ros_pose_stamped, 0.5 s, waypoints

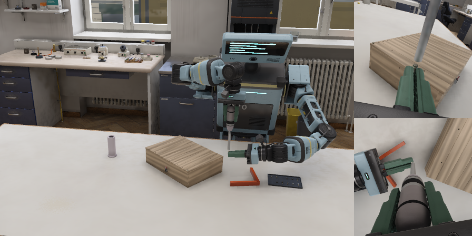R 557 -84 1063, 0 1 -100, -8 -100 -1, 33. L 559 -72 895, -8 -98 -15, -100 8 1, 2. Base. Camera 2054 -69 1643, -92 -15 -37, -17 99 1
right_pose: {position: {x: 0.5570, y: -0.0840, z: 1.0629}, orientation: {x: -0.999, y: 0.041, z: 0.002, w: 0.003}}
right_gripper: {position: 0.0328}
left_pose: {position: {x: 0.5586, y: -0.0723, z: 0.8950}, orientation: {x: 0.515, y: -0.557, z: 0.439, w: 0.481}}
left_gripper: {position: 0.0018}
base: {forward: 0.0000, left: 0.0000, turn_left: 0.000}

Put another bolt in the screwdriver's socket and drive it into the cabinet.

right_pose: {position: {x: 0.5582, y: -0.0821, z: 1.0498}, orientation: {x: -0.999, y: 0.038, z: 0.000, w: 0.001}}
right_gripper: {position: 0.0000}
left_pose: {position: {x: 0.5587, y: -0.0723, z: 0.8945}, orientation: {x: 0.515, y: -0.557, z: 0.439, w: 0.481}}
left_gripper: {position: 0.0000}
base: {forward: -0.0002, left: -0.0004, turn_left: -0.001}
